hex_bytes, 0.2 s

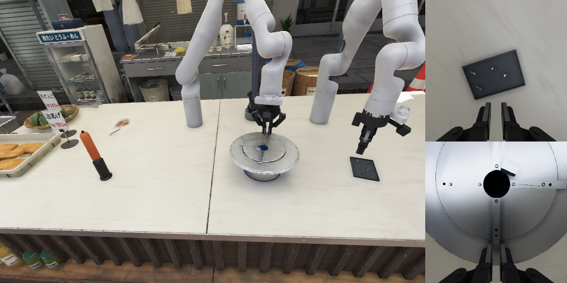R 183 445 691, 0 100 -1, -95 0 32, 8. L 501 480 589, 0 100 0, -64 0 -77, 14. Camera 574, -4 58 82, 100 8 0

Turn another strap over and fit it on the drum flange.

7F57FE827800800800FF1800800800800800800D48
